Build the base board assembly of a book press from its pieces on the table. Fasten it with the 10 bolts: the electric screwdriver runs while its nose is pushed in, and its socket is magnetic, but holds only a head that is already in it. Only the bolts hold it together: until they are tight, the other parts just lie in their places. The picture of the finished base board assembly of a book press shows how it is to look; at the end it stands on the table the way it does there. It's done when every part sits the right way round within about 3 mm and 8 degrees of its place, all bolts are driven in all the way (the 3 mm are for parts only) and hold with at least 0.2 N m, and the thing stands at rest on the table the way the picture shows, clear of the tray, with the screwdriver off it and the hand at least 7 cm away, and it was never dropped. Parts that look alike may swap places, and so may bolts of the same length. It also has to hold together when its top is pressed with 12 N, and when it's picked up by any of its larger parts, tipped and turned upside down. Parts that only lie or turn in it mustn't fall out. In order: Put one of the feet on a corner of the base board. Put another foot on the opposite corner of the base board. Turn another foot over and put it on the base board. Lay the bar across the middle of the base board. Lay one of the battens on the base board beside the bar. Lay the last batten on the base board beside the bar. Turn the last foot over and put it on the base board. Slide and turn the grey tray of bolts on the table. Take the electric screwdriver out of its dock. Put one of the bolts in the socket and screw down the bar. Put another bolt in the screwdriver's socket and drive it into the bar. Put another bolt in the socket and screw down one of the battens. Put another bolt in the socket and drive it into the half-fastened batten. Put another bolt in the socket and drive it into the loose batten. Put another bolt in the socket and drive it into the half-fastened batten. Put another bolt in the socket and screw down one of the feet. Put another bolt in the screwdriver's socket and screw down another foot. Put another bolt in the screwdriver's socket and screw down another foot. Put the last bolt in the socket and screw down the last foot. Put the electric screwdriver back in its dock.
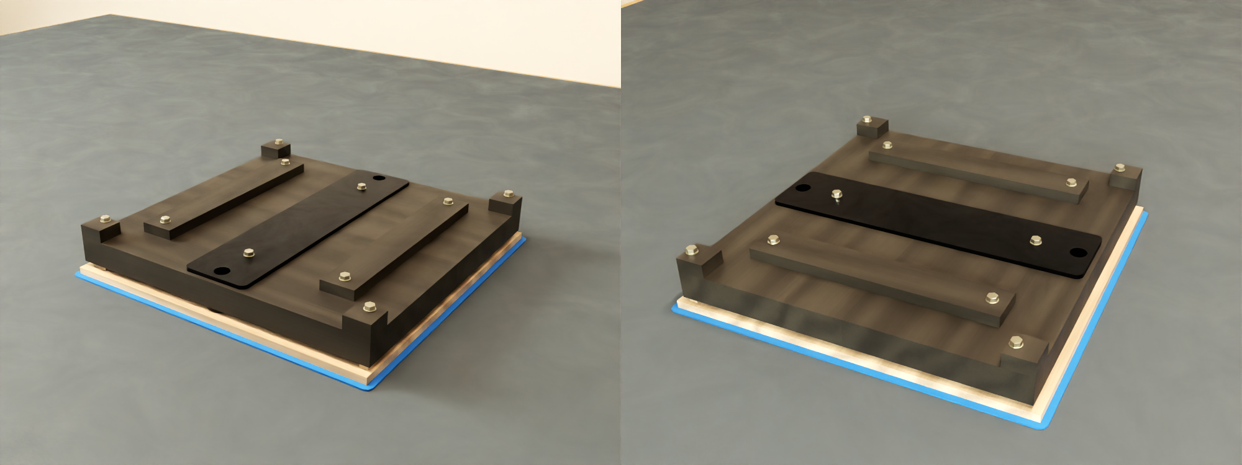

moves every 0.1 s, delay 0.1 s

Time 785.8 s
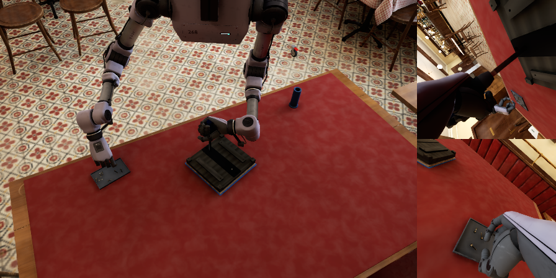C550 R390793458496600508547509412005t516532608i522561609m505543574r489540566l473538559e397721550 L486761467414515451546479414000t535437604i521463568m505463568r489468564l475470562e551734545

hold
hold
hold
L501504501
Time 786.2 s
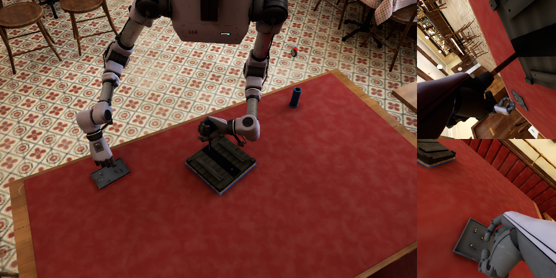C550 R390793458496600508547509412005t516532608i522561609m505543574r489540566l473538559e397721550 L486761467414515451546479414000t535437604i521463568m505463568r489468564l475470562e550734545

hold
hold
hold
hold
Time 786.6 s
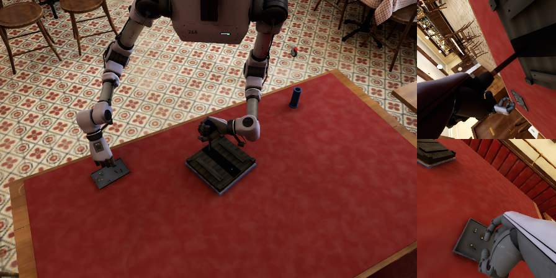C550 R390793458496600508547509412005t516532608i522561609m505543574r489540566l473538559e397721550 L486761467414515451546479414000t535437604i521462568m505463568r489468564l475470562e551734545

hold
L501504501
Lr500492486
Lr500492486
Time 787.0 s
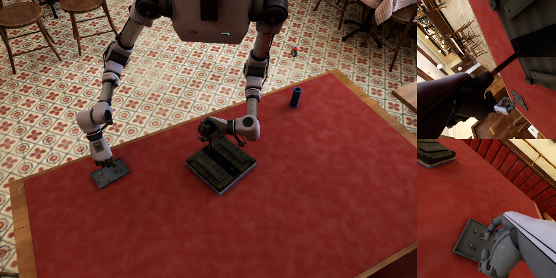C550 R390793458496600508547509412005t516532608i522561609m505543574r489540566l473538559e397721550 L487761467415515450546479414000t535437604i521462568m505463568r489468564l475470562e551734545

Lr500492486
Lr500492486
Lr500492486
L500504501499500501500r500492486
Lr500492486
Lr500492486
Lr500492486
L501503502r500492486
Lr500492486
Lr500492486
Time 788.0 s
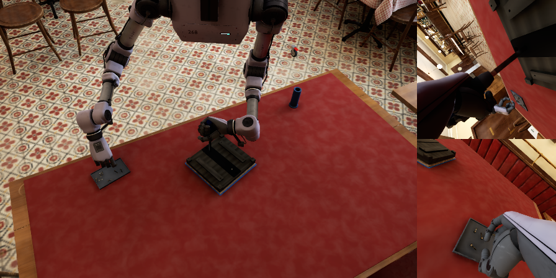C550 R390793458496600508547509412005t516532608i522561609m505543574r489540566l473538559e397721550 L486761467414515451546479414000t535437604i521462568m505463568r489468564l475470562e551734545

L501504501r500492486
Lr500492486
Lr500492486
Lr500492486
Lr500492486
Lr500492486
Lr500492486
Lr500492486
Lr500492486l498489485
Lr500492486
Lr500492486
Lr500492486
Lr500492486
Lr500492486
R501502501 Lr500492486
R503506503498500499500 Lr500492486
